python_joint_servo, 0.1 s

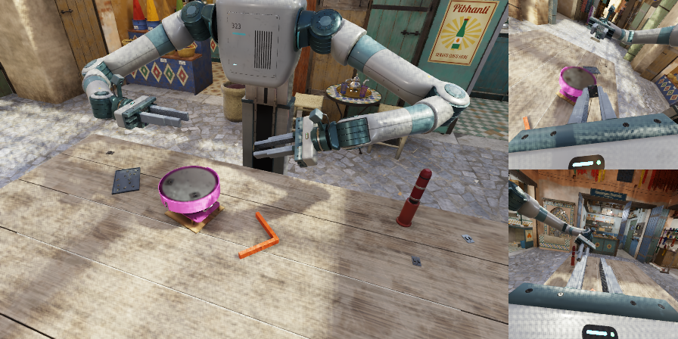R joints 47 53 -59 111 -29 40 -84, 525 -67 344, -1 100 0, 100 1 0, 30. L joints 44 65 -57 119 -54 46 -34, 475 149 264, 0 -92 -40, -85 -21 49, 22. Torso joints 759. Base. Camera 1132 358 698, -76 -26 -59, -33 94 2
right.servo_j([0.823, 0.928, -1.027, 1.942, -0.504, 0.704, -1.469])
right.gripper.move(0.030)
left.servo_j([0.769, 1.138, -0.996, 2.081, -0.938, 0.809, -0.588])
left.gripper.move(0.022)
torso.move(0.759)
base.move(0.000, 0.000, 0.000)

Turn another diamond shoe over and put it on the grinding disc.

right.servo_j([0.856, 0.871, -1.071, 1.961, -0.559, 0.627, -1.423])
left.servo_j([0.692, 0.985, -0.861, 2.020, -0.834, 0.788, -0.935])
left.gripper.move(0.000)
